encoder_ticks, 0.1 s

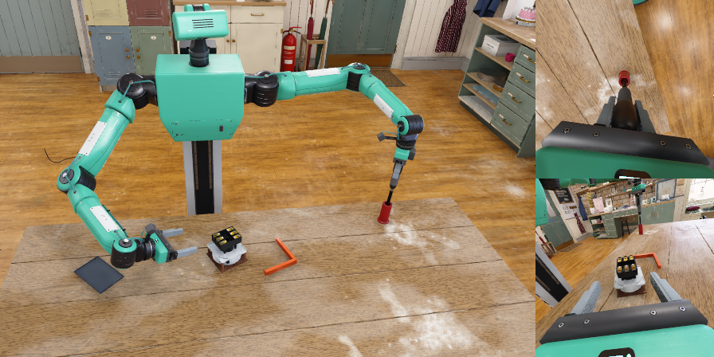R joints 52 31 -61 71 -47 83 -92, 587 -78 164, -43 87 -26, 90 44 0, 90. L joints 69 100 -74 90 -86 85 -132, 386 728 246, -1 -1 -100, -84 54 1, 34. Torso joints 662. Base. Camera 1636 -33 1166, -80 16 -58, 16 99 5
2643,2404,1357,2854,1518,2994,998,90,2832,3188,1207,3077,1068,3021,545,34,662,0,0,2048

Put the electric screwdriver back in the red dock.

2643,2404,1357,2854,1518,2994,998,90,2818,3188,1189,3082,1067,2985,549,25,663,0,0,2048
